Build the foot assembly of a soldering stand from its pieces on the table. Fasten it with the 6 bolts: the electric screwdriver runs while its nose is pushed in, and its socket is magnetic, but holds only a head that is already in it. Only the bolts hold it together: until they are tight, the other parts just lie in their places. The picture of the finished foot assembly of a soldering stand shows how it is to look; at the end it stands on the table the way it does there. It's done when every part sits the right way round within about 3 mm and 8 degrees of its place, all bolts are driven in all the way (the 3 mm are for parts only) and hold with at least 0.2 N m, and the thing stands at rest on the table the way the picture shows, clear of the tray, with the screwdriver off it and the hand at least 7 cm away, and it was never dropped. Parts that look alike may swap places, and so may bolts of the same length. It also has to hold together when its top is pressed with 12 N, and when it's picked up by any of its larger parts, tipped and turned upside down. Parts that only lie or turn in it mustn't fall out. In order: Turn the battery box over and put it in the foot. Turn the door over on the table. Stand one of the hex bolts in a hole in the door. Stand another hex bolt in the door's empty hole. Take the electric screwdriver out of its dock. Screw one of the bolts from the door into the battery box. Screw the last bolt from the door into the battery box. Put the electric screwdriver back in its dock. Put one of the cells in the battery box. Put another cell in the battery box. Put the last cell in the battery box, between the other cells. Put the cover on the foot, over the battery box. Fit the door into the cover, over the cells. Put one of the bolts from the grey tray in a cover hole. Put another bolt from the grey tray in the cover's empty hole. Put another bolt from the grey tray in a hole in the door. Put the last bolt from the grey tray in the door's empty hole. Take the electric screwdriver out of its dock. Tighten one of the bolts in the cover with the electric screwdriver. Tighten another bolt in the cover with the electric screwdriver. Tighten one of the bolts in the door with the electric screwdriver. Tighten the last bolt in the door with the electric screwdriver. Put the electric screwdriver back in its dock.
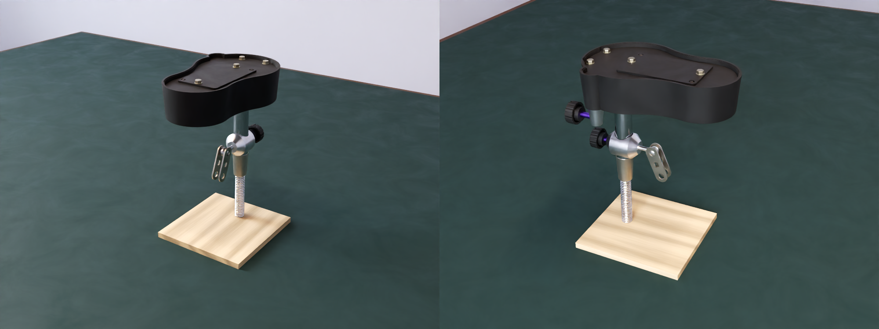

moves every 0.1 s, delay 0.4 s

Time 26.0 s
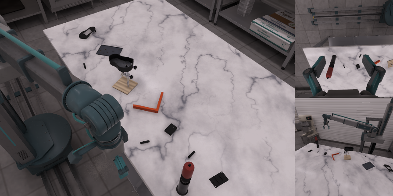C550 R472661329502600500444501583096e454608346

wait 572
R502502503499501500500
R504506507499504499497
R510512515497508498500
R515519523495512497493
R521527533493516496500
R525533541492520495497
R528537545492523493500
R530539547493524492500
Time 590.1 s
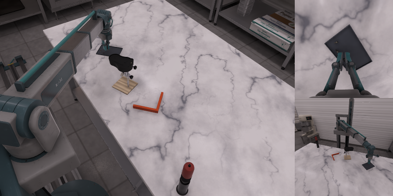C550 R432728551489599510574502568006e434666521

R531457454515499522500
R531457453516500522500
R532455452517501521500
R532454451518502520500
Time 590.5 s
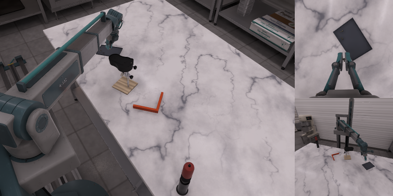C550 R439716539468592521571508570006e450659503

R534454452518504520500
R534456451518505519500
R533459450519506519500
R531465447519507518500
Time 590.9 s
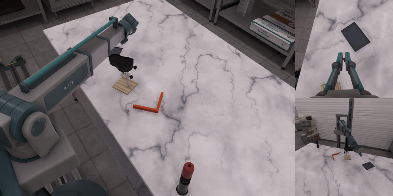C550 R448703524449578537569512571006e467654481

R528471443519508517500
R526480440519509516500
R524487437518510515500
R522493436518510514500
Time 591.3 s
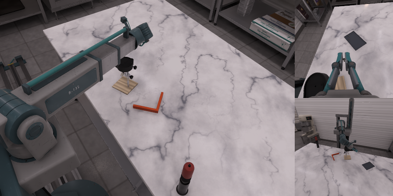C550 R458689509438558554571512569006e480653458

R520496436518511513500
R518501441516511511500
R515506449513510509500
R512511462510508506500
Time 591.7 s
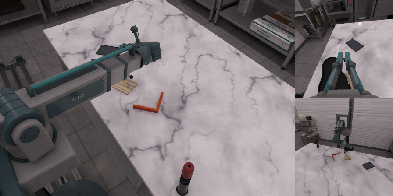C550 R467684488437533571577510563006e485659434

R508515476506505504500
R505516487
R502515494501501501500
R501512498
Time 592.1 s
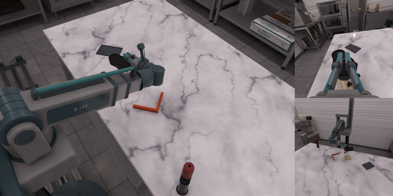C550 R471684474442517580582509557006e485668414

hold
hold
hold
hold
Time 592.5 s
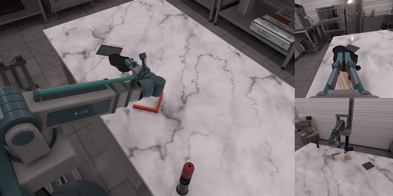C550 R472689471444514582583509555006e486673410

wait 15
R500500499501500499500
R500500499501500498500
hold
R500500499501499497500
R500501499501499497500
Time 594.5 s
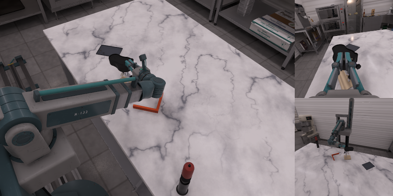C550 R472690471444514582583509555006e486674410

hold
hold
hold
hold
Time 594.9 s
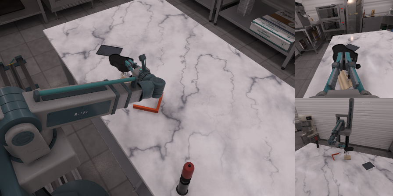C550 R472690471444515582583506556006e486673410

hold
hold
hold
hold
hold
R499500500500500499500
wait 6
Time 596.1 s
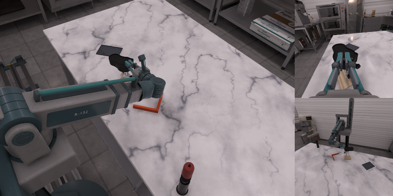C550 R472690471444515581583505556006e486673410

hold
hold
hold
R500503500
R500505500
R500507500
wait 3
R500501500
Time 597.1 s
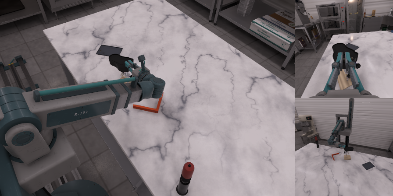C550 R472691471444515581583504556006e486674410

hold
hold
hold
hold
